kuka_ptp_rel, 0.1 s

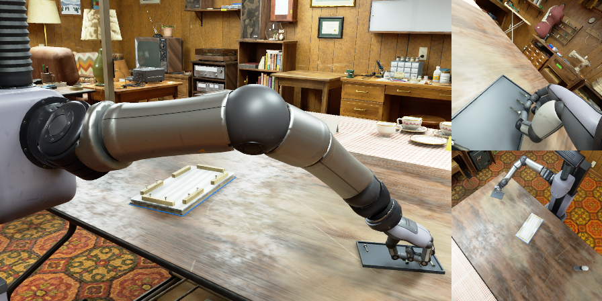R joints 141 70 3 82 60 35 -77, 492 -558 12, 25 4 -97, 39 -92 7, 0, tips 14 30 91, 15 49 92, 6 37 63, -8 34 55. Torso joints 654. Base. Camera -302 -734 438, 76 59 -27, 62 -79 1

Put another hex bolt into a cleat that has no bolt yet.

PTP_REL {A1 -1.23, A2 -0.40, A3 0.61, A4 -0.38, A5 -0.05, A6 -0.37, A7 0.59}
GRIP(0.5)
